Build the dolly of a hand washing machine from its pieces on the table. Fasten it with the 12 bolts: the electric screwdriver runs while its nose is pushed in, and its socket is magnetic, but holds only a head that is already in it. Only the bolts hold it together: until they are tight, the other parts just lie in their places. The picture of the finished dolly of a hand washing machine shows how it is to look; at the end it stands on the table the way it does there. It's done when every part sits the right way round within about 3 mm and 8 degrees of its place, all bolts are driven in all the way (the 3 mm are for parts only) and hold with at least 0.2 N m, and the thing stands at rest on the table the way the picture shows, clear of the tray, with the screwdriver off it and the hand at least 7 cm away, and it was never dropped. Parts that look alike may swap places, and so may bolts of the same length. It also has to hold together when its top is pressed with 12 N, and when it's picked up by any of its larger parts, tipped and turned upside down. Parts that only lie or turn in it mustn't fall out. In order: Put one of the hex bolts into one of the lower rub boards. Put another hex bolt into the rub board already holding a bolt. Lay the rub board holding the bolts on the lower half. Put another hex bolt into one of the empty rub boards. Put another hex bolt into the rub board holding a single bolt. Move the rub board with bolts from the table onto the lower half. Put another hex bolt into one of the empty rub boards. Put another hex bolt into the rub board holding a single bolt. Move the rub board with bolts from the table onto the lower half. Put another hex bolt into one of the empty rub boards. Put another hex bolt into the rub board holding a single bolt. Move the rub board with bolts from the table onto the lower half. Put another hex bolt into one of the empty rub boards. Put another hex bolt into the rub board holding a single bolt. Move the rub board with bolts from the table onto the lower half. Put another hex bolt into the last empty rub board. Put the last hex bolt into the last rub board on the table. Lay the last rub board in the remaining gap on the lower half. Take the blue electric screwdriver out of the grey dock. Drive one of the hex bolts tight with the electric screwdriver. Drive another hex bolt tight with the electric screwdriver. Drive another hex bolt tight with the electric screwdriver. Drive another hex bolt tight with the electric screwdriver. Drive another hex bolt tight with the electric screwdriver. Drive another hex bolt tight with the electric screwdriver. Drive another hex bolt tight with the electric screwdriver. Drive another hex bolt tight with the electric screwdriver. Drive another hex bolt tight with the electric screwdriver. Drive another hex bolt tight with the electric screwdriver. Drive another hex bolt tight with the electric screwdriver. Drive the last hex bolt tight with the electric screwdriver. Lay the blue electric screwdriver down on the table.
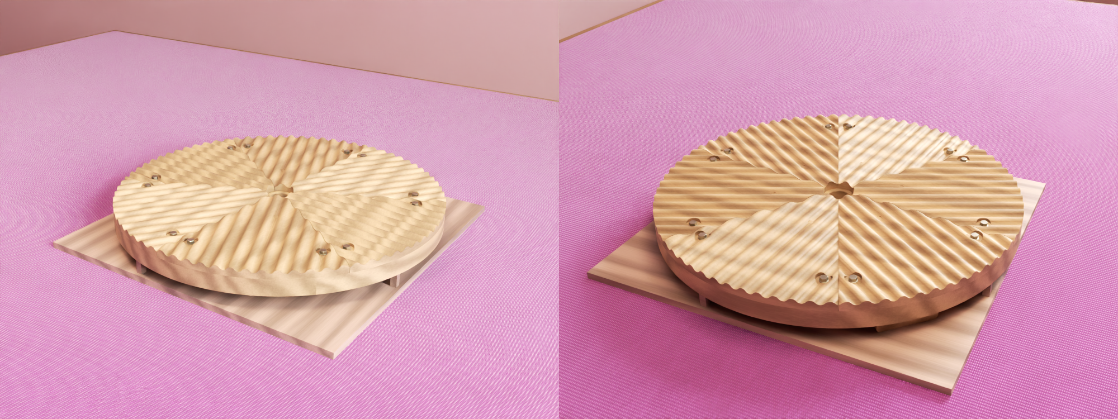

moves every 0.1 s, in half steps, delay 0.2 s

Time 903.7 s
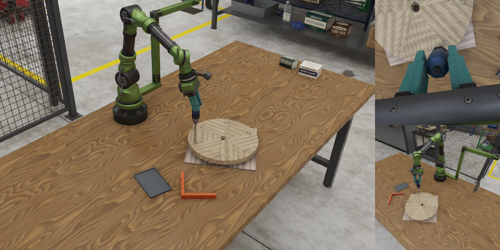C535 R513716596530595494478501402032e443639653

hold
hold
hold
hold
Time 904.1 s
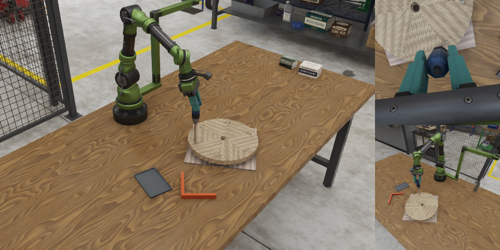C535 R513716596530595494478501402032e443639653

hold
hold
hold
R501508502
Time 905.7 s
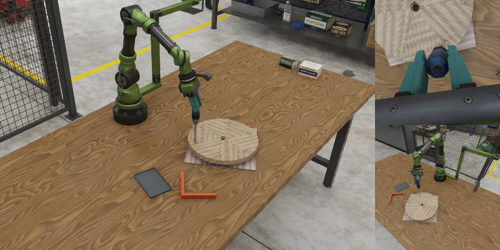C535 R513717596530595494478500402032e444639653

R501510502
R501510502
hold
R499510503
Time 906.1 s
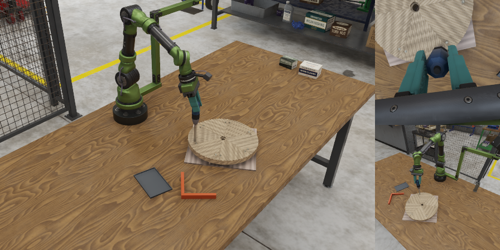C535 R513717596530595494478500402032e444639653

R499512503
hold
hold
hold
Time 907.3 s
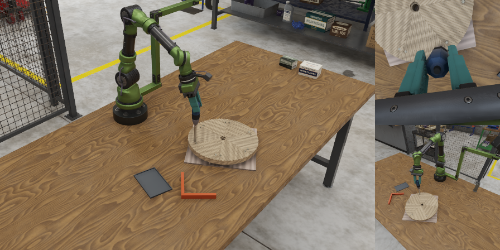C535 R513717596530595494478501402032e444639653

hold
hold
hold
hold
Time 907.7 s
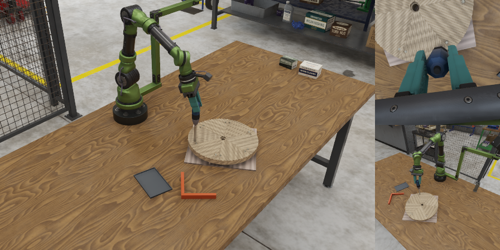C535 R513717596530595494478501402032e444639653

hold
hold
R499510503
hold
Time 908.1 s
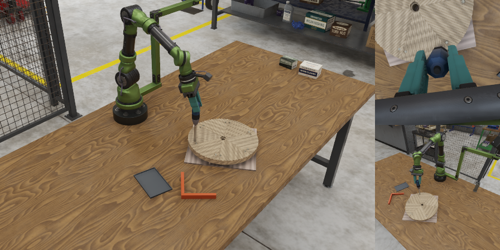C535 R513717596530595494478501402032e444639653

R501512502
hold
hold
hold
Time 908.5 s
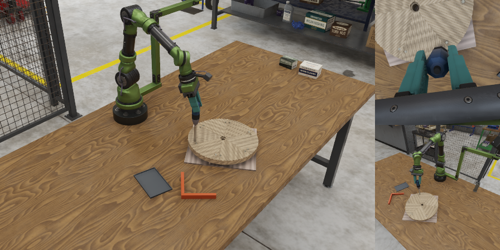C535 R513717596530595494478501402032e444639653

hold
hold
hold
hold
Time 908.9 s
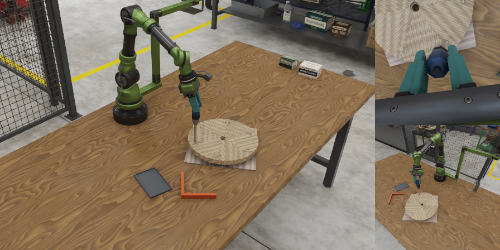C535 R513717596530595494478501402032e444639653

hold
hold
hold
hold
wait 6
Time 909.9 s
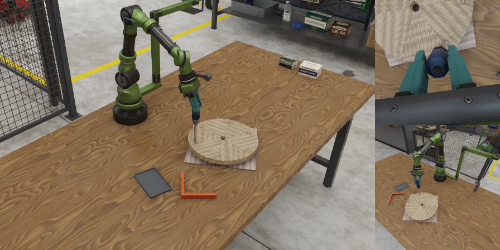C535 R513717596530595494478501403032e444639653

hold
R499508503
R499496503
R500484500
R503480492
R505478482
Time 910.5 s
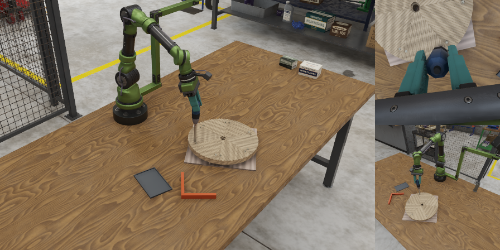C535 R513716596530595494478500402032e443639653

R504490476
R503498479
R503500488
hold
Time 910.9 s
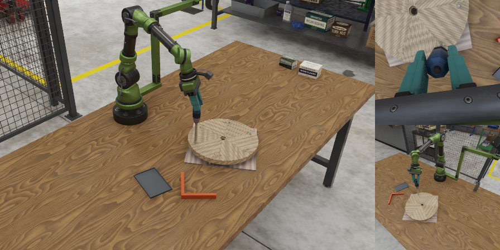C535 R514714592530595494478501402032e446639651

hold
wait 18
R499496498
R499494498
R499494498
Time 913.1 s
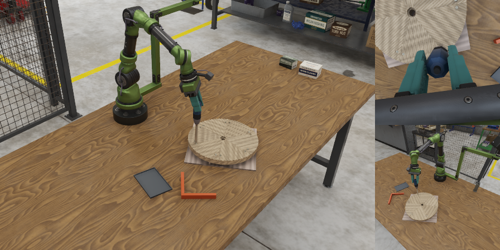C535 R514714592530595494478501402032e446639651

hold
hold
hold
hold
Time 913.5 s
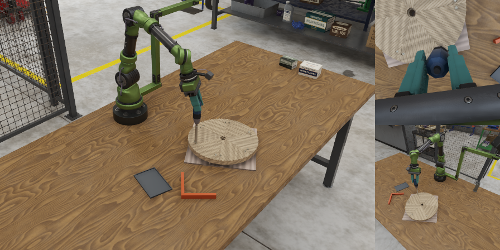C535 R514713591530595494478501402032e446639651

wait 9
R500502500
R499506498
R499506498
R500506500
hold
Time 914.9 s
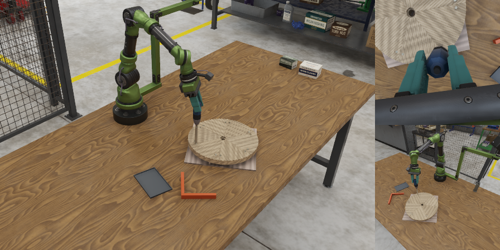C535 R514714591530595494478501402032e446639650

R502502499
R504500498
R504500498
R502500499
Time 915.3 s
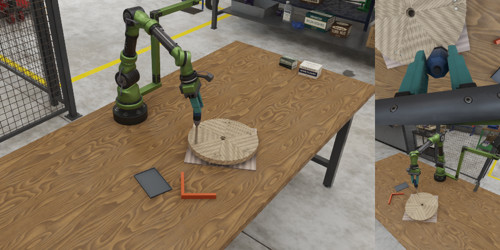C535 R514715591530595494478501402032e447640650

R500502500
R498504501
R498506501
R500510500
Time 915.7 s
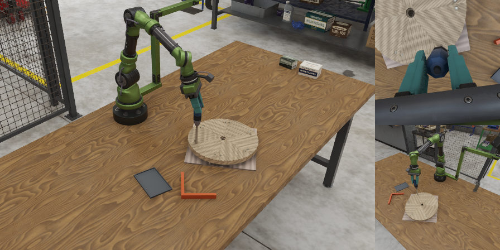C535 R514715591530595494478501402032e447640650

R500512500
hold
hold
hold
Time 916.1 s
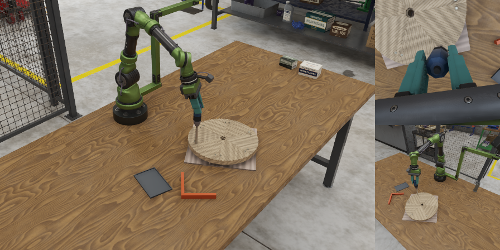C535 R514716591530595494478501402032e447640650

hold
hold
hold
hold
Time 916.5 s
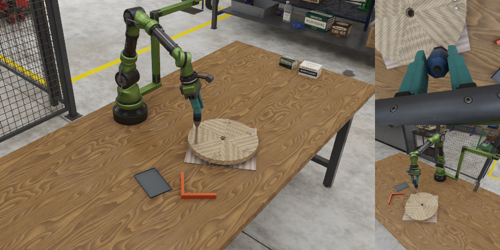C535 R514716591530595494478501403032e447640650

hold
hold
hold
hold
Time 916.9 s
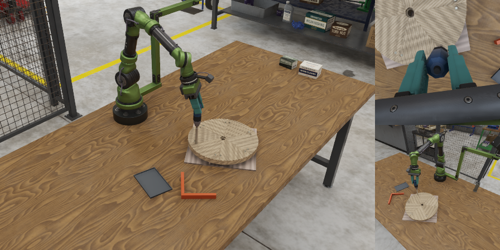C535 R514716591530595494478501402032e447640650

hold
hold
hold
hold
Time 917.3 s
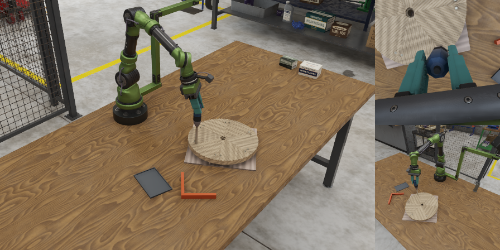C535 R514716591530595494478501402032e447640650

hold
hold
hold
hold
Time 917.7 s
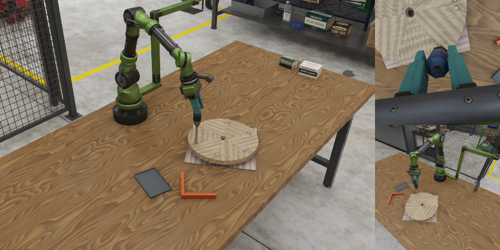C535 R514716591530595494478501402032e447640650

hold
hold
R500508500
R500510500
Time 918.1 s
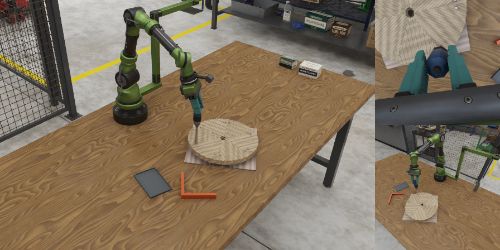C535 R514716591530595494478501402032e447640650

R500512500
hold
R498510501
R498510501
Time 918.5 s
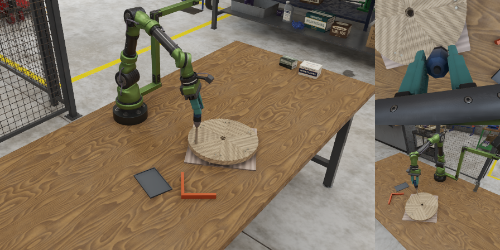C535 R514716591530595495478501402032e447640650

R500510500
R500510500
R500512500
hold
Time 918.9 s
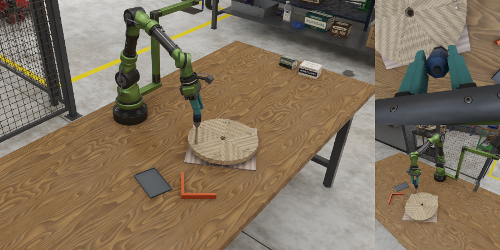C535 R514717591530595495478501402032e447640650

hold
hold
hold
hold
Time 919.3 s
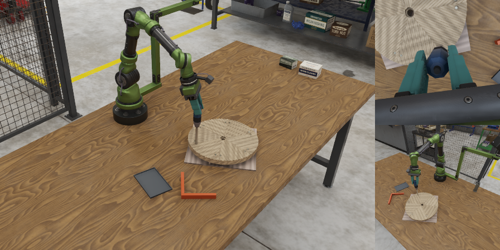C535 R514717591530595495478501402032e447640650

R500512500
hold
hold
hold
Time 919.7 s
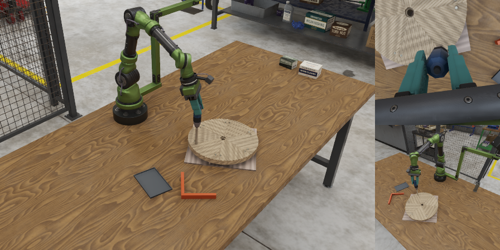C535 R514717591530595495478501402032e448640650

hold
hold
hold
hold
